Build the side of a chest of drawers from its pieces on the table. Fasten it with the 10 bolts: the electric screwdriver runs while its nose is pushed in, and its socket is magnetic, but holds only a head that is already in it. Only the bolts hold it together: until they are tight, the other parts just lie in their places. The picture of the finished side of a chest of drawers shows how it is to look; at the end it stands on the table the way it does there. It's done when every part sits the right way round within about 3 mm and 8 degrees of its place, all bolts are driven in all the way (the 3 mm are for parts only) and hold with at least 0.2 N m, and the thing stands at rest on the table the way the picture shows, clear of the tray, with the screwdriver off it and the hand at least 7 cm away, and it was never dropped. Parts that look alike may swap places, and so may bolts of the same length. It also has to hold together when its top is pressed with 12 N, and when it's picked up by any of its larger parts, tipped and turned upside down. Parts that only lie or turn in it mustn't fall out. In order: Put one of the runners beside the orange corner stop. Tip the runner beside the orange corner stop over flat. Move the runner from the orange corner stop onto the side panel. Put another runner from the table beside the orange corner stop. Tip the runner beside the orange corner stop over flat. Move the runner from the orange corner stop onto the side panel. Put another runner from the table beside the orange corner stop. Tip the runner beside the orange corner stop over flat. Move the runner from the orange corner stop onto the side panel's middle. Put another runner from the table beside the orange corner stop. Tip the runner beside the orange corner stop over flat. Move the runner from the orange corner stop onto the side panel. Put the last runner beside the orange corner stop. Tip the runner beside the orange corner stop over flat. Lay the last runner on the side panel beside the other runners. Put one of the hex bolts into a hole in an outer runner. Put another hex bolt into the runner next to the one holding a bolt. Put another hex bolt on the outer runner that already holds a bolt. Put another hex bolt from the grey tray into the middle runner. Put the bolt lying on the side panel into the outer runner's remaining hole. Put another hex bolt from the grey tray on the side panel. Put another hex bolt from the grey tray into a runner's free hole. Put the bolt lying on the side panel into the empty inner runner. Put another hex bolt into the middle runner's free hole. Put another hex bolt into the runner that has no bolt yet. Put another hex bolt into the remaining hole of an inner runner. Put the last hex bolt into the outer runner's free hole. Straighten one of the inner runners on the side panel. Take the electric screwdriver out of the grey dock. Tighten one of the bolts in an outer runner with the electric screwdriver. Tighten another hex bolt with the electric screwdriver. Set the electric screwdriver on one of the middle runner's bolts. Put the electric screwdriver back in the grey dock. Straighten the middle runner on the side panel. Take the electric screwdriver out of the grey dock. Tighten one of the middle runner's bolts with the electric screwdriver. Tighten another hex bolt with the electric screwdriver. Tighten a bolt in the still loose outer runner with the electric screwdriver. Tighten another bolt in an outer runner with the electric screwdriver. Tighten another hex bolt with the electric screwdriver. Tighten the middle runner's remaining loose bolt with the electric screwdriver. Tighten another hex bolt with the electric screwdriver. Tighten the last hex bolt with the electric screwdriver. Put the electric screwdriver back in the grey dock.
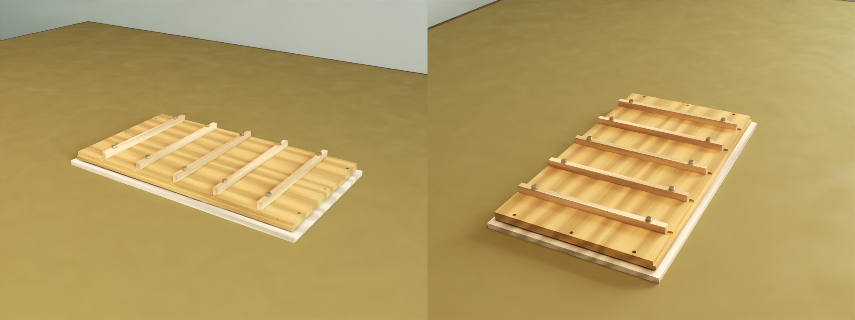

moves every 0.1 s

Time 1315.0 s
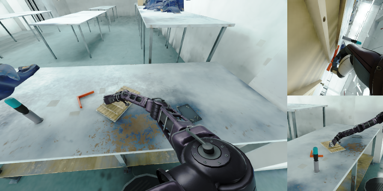C545 R431638377446547570422503438000t514533590i516544592m505536560r492534554l482533548e521597320 E466544

R501502499
hold
hold
Ri500499499
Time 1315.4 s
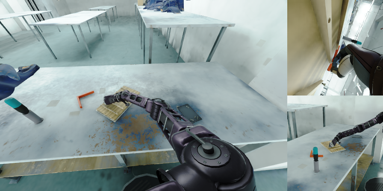C545 R432639377446547570422503438000t514533590i516543592m505537560r492534554l482533549e520597320 E466544

hold
hold
hold
hold
